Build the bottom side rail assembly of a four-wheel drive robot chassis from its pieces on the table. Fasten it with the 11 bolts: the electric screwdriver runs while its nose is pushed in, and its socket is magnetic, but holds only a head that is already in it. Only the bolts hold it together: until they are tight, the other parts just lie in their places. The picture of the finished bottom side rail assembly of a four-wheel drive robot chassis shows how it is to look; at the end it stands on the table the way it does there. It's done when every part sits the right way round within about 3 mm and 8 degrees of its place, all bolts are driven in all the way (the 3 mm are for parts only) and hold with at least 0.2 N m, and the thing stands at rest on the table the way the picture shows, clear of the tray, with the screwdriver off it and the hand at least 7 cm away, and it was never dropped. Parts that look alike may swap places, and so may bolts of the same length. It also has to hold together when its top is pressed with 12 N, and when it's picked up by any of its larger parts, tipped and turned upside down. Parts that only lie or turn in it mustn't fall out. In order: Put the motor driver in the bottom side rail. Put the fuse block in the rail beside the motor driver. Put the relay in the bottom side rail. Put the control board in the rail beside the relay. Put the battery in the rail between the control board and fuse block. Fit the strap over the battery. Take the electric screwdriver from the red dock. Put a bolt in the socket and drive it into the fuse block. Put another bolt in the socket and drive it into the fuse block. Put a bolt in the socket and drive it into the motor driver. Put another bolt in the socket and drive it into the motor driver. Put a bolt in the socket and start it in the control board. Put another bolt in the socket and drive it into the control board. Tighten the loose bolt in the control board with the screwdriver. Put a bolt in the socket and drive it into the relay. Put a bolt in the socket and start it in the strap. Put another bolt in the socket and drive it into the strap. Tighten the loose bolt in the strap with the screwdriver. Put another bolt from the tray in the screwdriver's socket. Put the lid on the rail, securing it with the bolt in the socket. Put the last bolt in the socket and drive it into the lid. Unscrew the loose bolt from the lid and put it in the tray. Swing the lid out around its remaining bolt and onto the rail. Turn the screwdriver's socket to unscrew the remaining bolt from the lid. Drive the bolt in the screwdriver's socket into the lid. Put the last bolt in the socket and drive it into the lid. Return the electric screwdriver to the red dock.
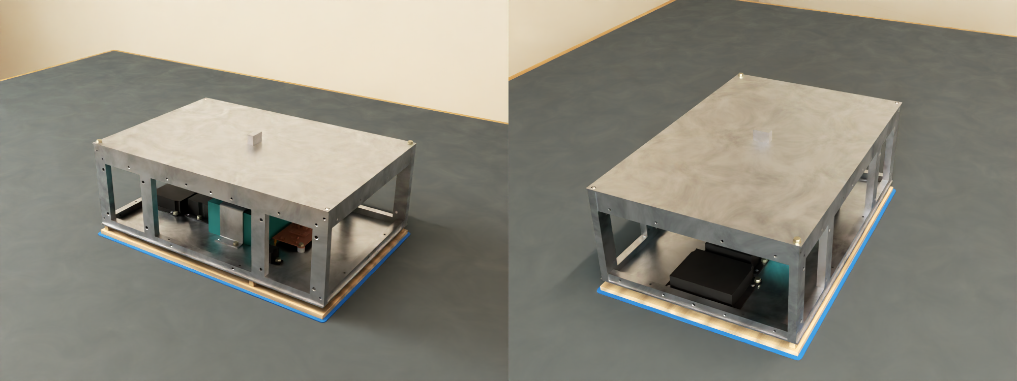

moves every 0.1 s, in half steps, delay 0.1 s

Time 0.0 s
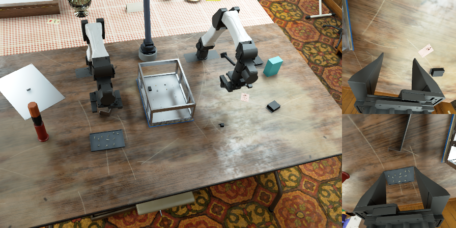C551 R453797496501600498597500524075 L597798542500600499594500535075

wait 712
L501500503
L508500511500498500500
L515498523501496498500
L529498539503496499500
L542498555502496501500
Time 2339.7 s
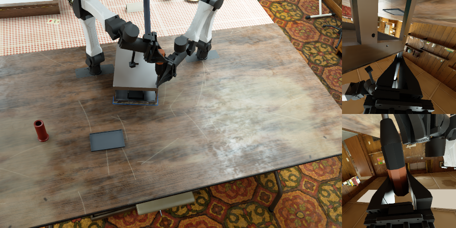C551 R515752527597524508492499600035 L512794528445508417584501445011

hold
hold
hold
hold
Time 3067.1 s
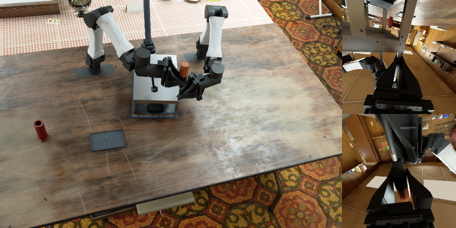C551 R537766509600501496504500600036 L536794509411508456544500410011

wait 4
L503500499500498500500
L503500499500492500500
L503500499500482500500
L505500498502470501500
L505500498501462503500
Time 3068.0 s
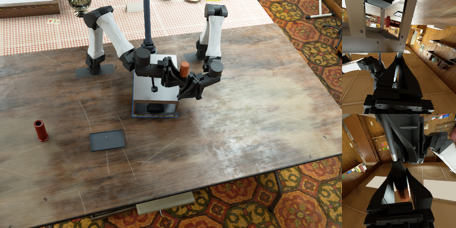C551 R537766509600501496504500600036 L536794509414508450550500414010

L505500498501458503500
L505500498501458503500
L506498501501458503500
L506498501501456503500
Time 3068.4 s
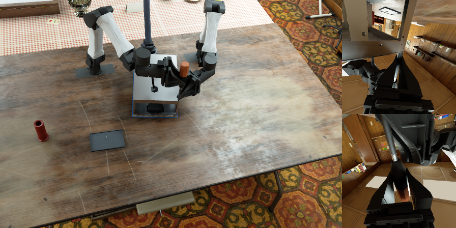C551 R537766509600501496504501600036 L536794509429507429571500429010

L504498502503454504500
L502496501503458504500
L502496501501464503500
L501496503501474503500
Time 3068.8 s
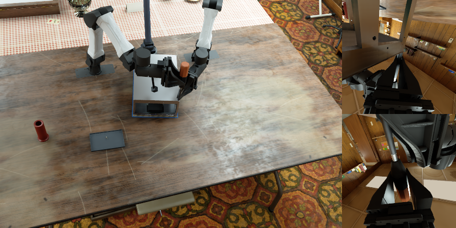C551 R537766509600501495505500600036 L536794510453508412588501452010

hold
L499496502500494500500
hold
hold
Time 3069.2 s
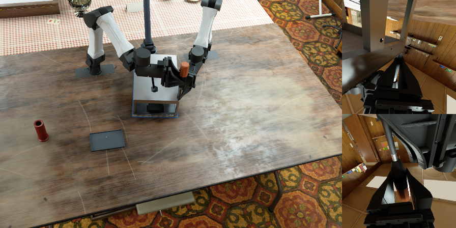C551 R537766509600501495505500600036 L536794510461508408592501461010

hold
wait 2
L500498500500500500514
L500496500500500500507
hold
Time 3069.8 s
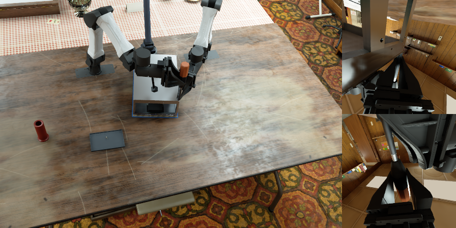C551 R537766509600501495505500600036 L536794510461508408592501461022

hold
L500500500500502500500
L500500500500508500500
L498500499498516499500
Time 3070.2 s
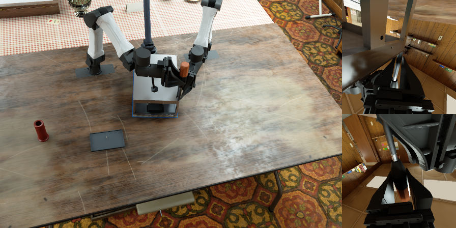C551 R537766509600501495505500600036 L536794510461508408592501461017

L498504499499528497500
L498506499499536497500
L498506499499542497500
L498506499499542497500
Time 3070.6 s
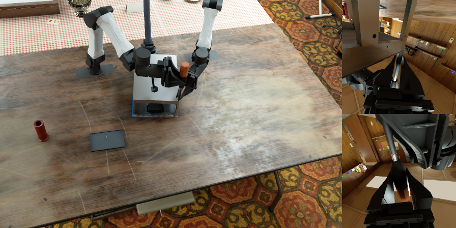C551 R537766509600501496504500600036 L536794509447508416585501447017

L498506499499542497500
L498506499499542497500
L497506501500544496500
L497504501502542496500
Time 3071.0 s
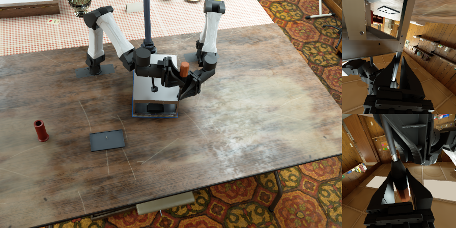C551 R537766509600501496504500600036 L537794509428507431570500428017

L497504501501536498500
L497504501501526498500
L499504502501516498500
hold
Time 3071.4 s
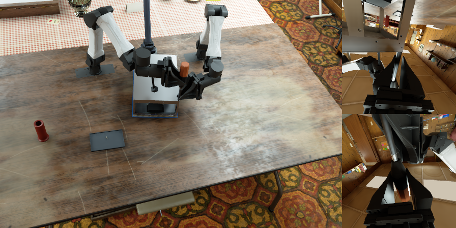C551 R537766509600501496504500600036 L537794508412508452548500412017

hold
L500500500500500500483
hold
hold
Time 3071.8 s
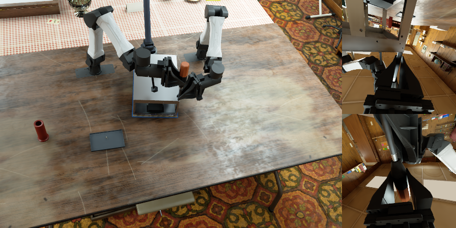C551 R537766509600501496504500600036 L536794509411508456544500410010

hold
hold
hold
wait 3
L501500498502492501500
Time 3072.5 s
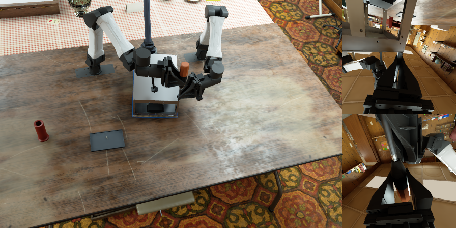C551 R537766509600501496504501600036 L536794509411508456544500410009

L503500499502484501500
L504500497501472503500
L504498497501462503500
L505498498501456503500
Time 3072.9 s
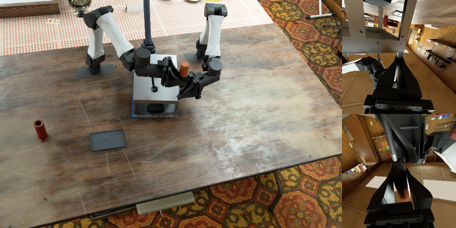C551 R537766509600501496504501600036 L536794509416507446554500416009

L507498499503456504500
L507498499501456503500
L506496501501456503500
L504496500501456503500
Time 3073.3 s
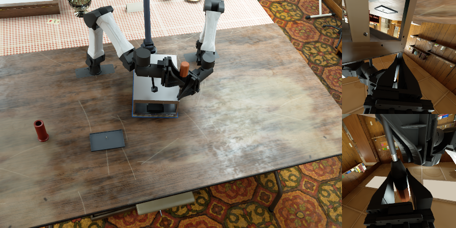C551 R537766509600501496504501600036 L536794509432507427573500432009

L502496501503458504500
L502496501501464503500
L503496504501472503500
L501496503499484502500
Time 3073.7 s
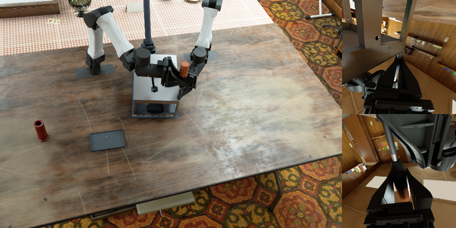C551 R537766509600501496504501600036 L536794510454508411589501454009

hold
hold
hold
hold
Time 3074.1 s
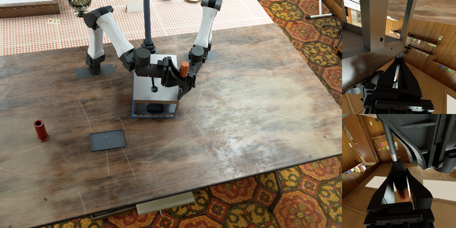C551 R537766509600501496504501600036 L536794510461508408592501461010

hold
hold
L499498502500500500515
L499498502500500500507
hold
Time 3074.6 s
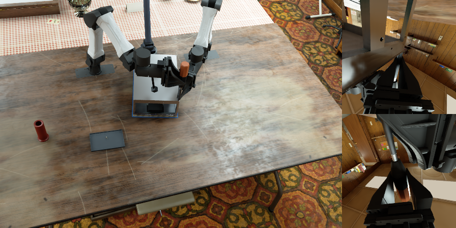C551 R537766509600501496504501600036 L536794510461508408592501461020

hold
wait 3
L500500500500506500500
L500500500500514500500
L498502499498524499500
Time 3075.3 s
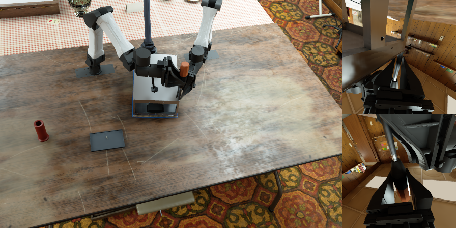C551 R537766509600501496504501600036 L536794510459508409591501459018

L499504497499534497500
L498506499499540497500
L497504501499542497500
L497506501500542496500
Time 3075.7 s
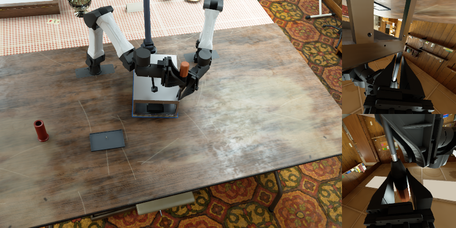C551 R537766509600501496504501600036 L537794509440507420580501440018

L497506501500542496500
L497506501499542497500
L496506500501542498500
L497504501501538498500
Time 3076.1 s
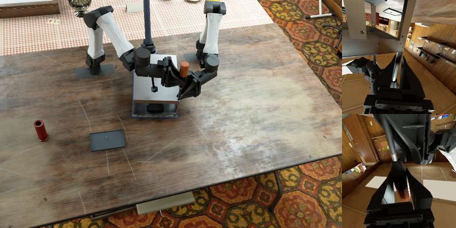C551 R537766509600501496504501600036 L537794509420507440560500420018

L500504500501530498500
L500504500501520498500
L500504500
hold
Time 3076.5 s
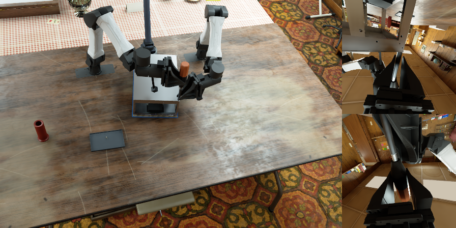C551 R537766509600501496504501600036 L537794509411508454546500411018

L500502500500500500483
hold
hold
hold
hold
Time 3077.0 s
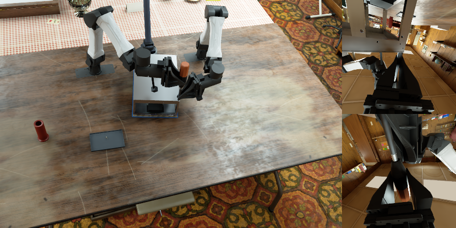C551 R537766509600501496504500600036 L536795509410507456544500410009

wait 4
L501500498502494501500
L501500498502486501500
L504498497502474501500
L506496496502464501500
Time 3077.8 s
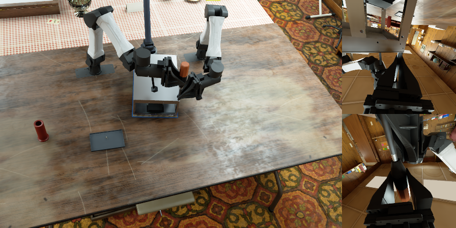C551 R537766509600501496504500600036 L536795509413507452548500412009

L506496496501458503500
L504496497501456503500
L505496498501456503500
L507496499501456503500
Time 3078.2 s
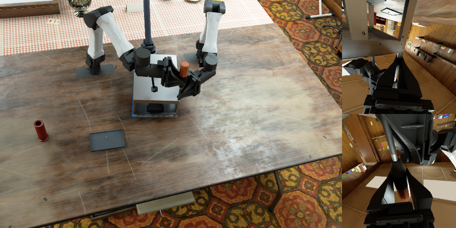C551 R537766509600501496504500600036 L537794509428508431569501428009

L504496500500456504500
L504494502500456504500
L504494502501460503500
L502494501501470503500
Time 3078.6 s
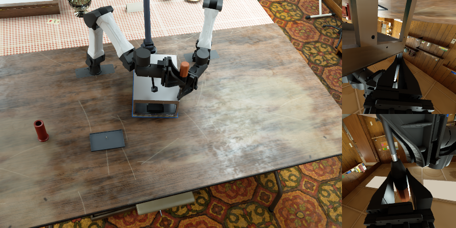C551 R537766509600501496504501600036 L537794510447508415585501447009

L499494502499482502500
hold
hold
hold
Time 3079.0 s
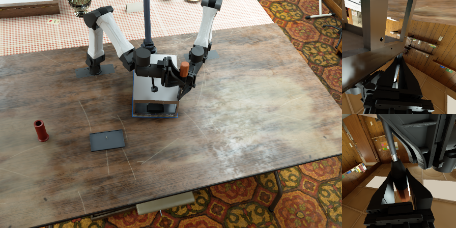C551 R537766509600501496504500600036 L537794510460509409592501460011

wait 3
L498496499497500501514
L498496499497500501507
L500496500
hold
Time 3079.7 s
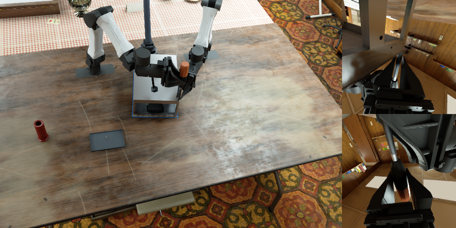C551 R537766509600501496504500600036 L536794510461508408592501460018

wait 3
L500500500500504500500
L497500501500512500500
L497502501498524499500
L498504499499534497500
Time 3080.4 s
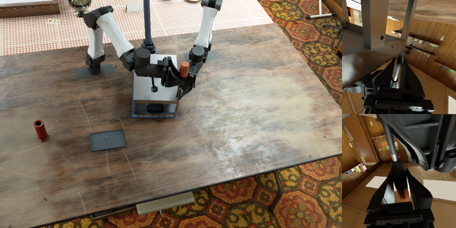C551 R537766509600501496504501600036 L536794510458508410591501457018

L499504497499540497500
L498502499499542497500
L498504499499542497500
L498504499500542496500
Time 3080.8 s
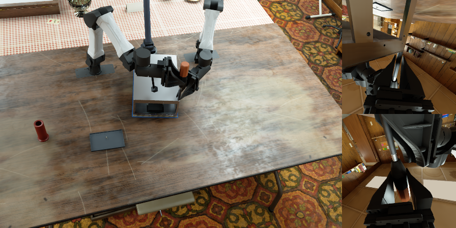C551 R537766509600501496504501600036 L537794509437507422578501437018

L497506501500542496500
L497506501501542498500
L497506501501538498500
L497504501501530498500
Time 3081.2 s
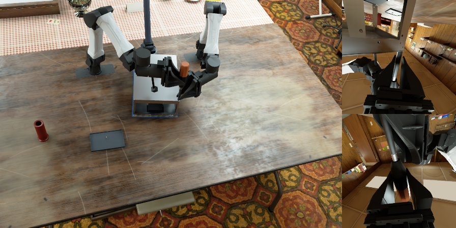C551 R537766509600501496504501600036 L537794509419507442558500418018

L499504502501520498500
hold
L500502500
L500502500500500500483
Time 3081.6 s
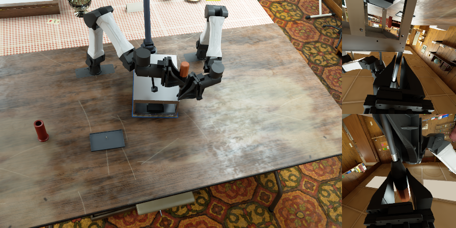C551 R537766509600501496504501600036 L536794509411508455545500411018

hold
hold
hold
hold
